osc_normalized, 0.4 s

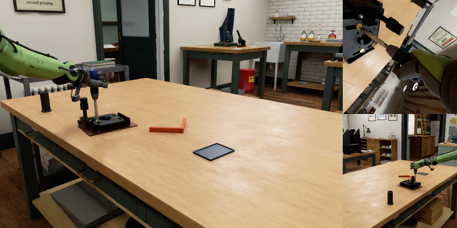R 472 -296 191, 80 -58 -14, 56 81 -17, 0, tips 36 62 104, 20 35 72, 5 33 72, -9 29 68. Base. Camera -475 -916 389, 89 34 -29, 36 -93 -1

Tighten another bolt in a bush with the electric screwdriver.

[0.011, 0.005, -0.020, 0.000, 0.000, 0.000, 1.00, 0.000, 0.000, 0.000, 0.000, 0.000, 0.000, 0.000, 0.000, 0.000, -0.006, 0.000, 0.000, 0.000, 0.000, 0.000]
